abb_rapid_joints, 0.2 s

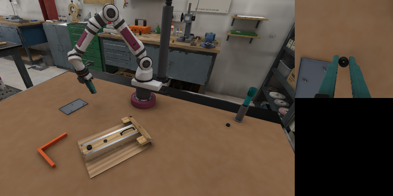R joints 50 29 113 -31 60 -49, 163 -275 104, -30 3 -95, 11 99 0, 21. Camera 785 337 599, -78 -30 -55, -39 92 4
MoveAbsJ [50.4,28.9,113.1,-31.5,59.9,-49.2], vmax, fine, tool0;
g_MoveTo 20.9;

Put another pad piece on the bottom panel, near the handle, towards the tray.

MoveAbsJ [44.1,28.8,113.8,-25.0,62.5,-37.3], vmax, fine, tool0;
g_MoveTo 15.0;
